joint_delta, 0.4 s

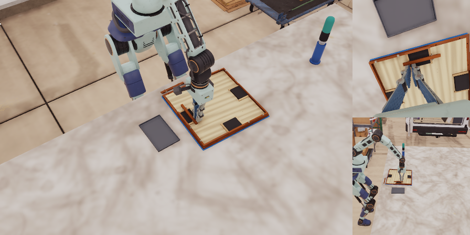R joints 25 48 20 99 -24 37 -78, 532 -92 35, -1 0 -100, -100 6 1, 6. Torso joints 344. Base. Camera 1214 -636 1099, -53 34 -78, 56 83 -1

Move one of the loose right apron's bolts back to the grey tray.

R490499500502501498510494 B500500500
